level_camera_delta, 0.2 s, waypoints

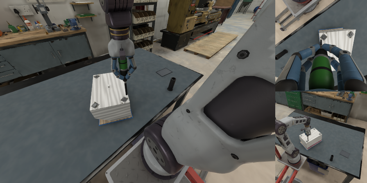R -59 249 350, -1 100 0, -98 -1 -19, 4, tips 19 -10 145, 18 10 145, -18 12 145, -18 -12 145. Base. Camera 570, 0 72 70, 100 0 0

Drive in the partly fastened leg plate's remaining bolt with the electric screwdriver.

R500499500501500501496t496525484i505464475m505461473r505539472 B500499500
